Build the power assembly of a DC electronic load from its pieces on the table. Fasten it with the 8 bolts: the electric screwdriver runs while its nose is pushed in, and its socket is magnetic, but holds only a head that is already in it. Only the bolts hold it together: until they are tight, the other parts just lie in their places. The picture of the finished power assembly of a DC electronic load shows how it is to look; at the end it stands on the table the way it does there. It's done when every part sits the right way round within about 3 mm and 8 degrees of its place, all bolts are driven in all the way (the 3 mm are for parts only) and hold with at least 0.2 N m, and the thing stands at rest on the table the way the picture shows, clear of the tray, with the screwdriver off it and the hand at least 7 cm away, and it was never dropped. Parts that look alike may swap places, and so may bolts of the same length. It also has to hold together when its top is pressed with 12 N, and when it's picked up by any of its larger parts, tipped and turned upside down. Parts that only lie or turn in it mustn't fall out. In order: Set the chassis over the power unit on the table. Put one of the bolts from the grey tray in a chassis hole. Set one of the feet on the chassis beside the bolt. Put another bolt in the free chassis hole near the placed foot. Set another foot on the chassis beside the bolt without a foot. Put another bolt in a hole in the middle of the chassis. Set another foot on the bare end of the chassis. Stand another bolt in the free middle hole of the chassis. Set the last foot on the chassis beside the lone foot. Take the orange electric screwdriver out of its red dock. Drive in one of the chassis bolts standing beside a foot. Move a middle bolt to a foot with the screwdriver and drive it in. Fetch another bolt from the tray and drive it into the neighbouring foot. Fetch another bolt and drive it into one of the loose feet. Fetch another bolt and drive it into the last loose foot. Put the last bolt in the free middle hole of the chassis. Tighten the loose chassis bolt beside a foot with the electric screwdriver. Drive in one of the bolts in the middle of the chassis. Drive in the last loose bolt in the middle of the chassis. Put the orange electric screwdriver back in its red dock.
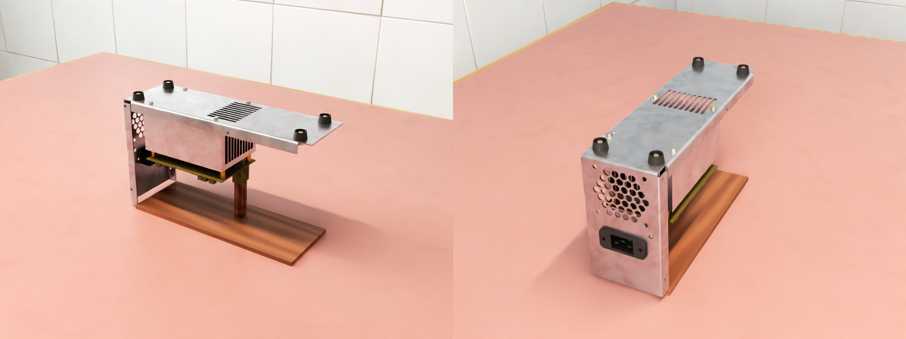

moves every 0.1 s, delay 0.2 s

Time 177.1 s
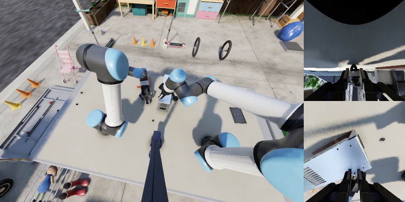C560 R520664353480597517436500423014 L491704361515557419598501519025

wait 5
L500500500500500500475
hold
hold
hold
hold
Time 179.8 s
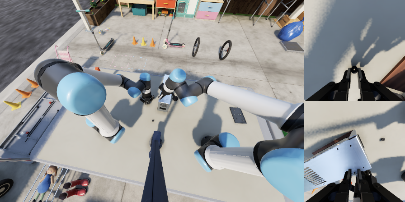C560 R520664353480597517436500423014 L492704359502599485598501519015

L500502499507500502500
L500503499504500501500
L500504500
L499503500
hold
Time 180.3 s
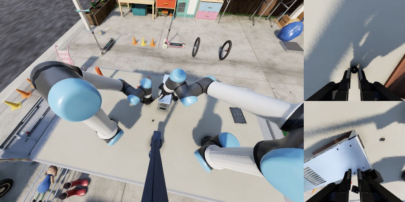C560 R520664353480597517436500423014 L492705359500600499598501519015

hold
hold
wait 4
L500500500500500500515
hold
hold
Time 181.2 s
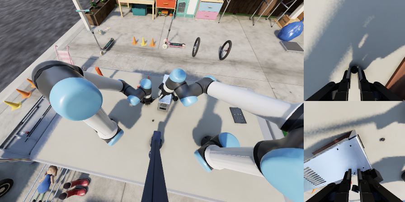C560 R520664353480597517436500423014 L491705359500600499598501519016

hold
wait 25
L500500501500500500493
L500500502
L500501503
L501502502
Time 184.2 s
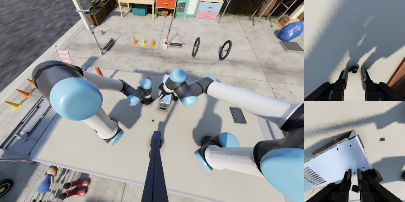C560 R520664353480597517436500423014 L491705359500600499598501519024

L501502500
L500502500
L499503500
L500503500
L500500500
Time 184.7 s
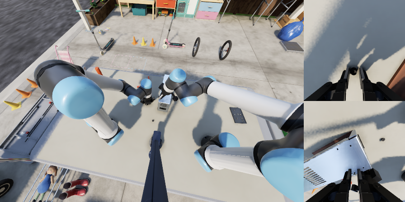C560 R520664353480597517436500423014 L492706359500600499598501519023

hold
hold
hold
hold
hold
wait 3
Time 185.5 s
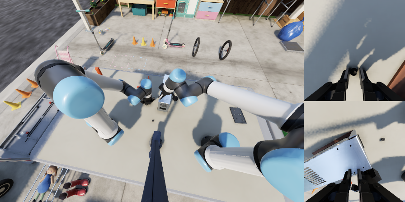C560 R520664353480597517436500423014 L492706360500600499598501519023

hold
L500500500500500500477
L500500499
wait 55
R500497500 L500497500
R500491500 L500491500
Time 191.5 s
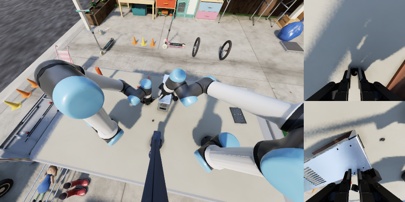C560 R520664353480597517436500423014 L492706359500600499598500519015

R503486499499501500508 L500483500
R511485497497502501500 L500474500500499500500
R522490496494504502500 L504466499500496500500
R535499495491507502500 L509458497500491500500
R544508493489508502500 L513453494499487501500
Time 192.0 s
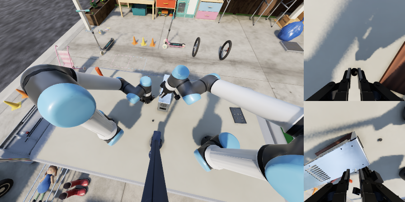C560 R523658352479597515434497425022 L492697359500600500598500520015

R549513493488509502500 L515451492499485501500
R552514492487510502500 L516450492499484500500
R551514492486510501500 L516450492499484500500
R551513492486510501500 L517452492499483501500
R551512493487509500500 L517459493499482501500
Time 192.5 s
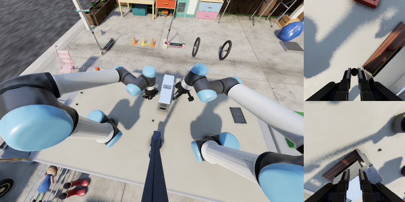C560 R551663348475597496422477441022 L500669355500600500588500547015

R552512492486509500500 L519467493500482500500
R551511492486509499500 L519480491499482500500
R552511492486510499500 L519489491499481500500
R552512493486509498500 L518495492500481500500
R552513493485509498500 L517499493500482500500
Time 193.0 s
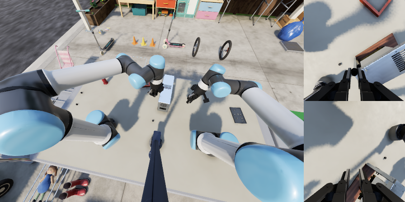C560 R578669344471593478414464463022 L510654351499600500567501574015

R552512491486508498500 L516501494500484499500
R551511490486508497500 L514505494500487499500
R552512491485508496500 L511512496500490499500
R551513492485508496500 L506517497500494500500
R551513492486507496500 L502516499
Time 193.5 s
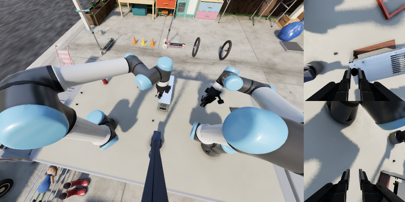C560 R606676340468586459409461488022 L518656348499600500544500590015

R553512492486507496500 L500511500
R553511492485507495500
R551511492485507495500
R551512492485506495500
R551511492485506495500
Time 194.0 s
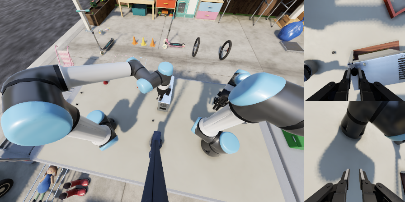C560 R631681336466576445407465509022 L518661347499600500542500591015

R552511492485506494500
R552512492485505494500
R552512492485505494500
R553512492486505494500
R553512492486504493500
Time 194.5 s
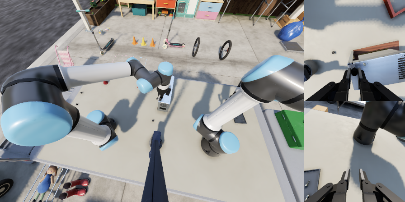C560 R658687332465563431406479528022 L518661347499600500542500591015

R549512492486504494500
R542512494487503495500
R534515496490502495500
R520519498494501497500
R509521499497500498500
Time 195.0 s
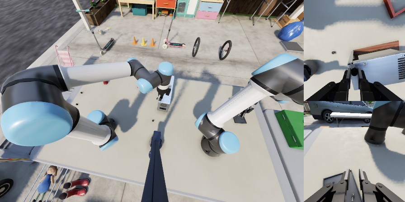C560 R684693328464549420408496539022 L518661347499600500542500591015

R503518500
R501512500
hold
hold
hold
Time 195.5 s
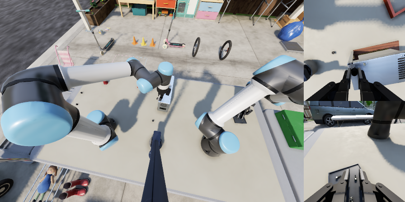C560 R687701328465546419408500540022 L518661347499600500542500591015

hold
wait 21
L500501500
L500503500
L500505500
L500506500
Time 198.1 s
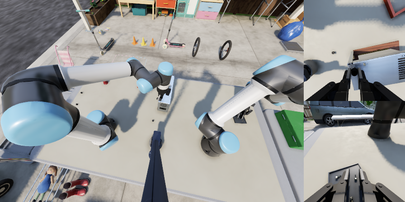C560 R687701328465547419408500540022 L518661347499600500542500591015

L501505500
L501504500
L500504500
hold
hold
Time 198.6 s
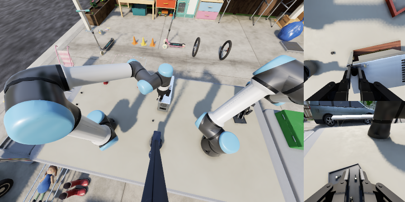C560 R687701328465547419408500540022 L518664347499600500542500591015

L500500500
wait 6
L500500500500500500515
L500500500500500500507
hold
hold
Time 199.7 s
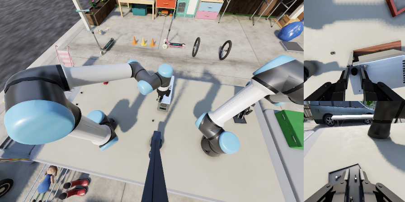C560 R687701328465547419408500540022 L518664347499600500542500591022

hold
hold
hold
hold
hold
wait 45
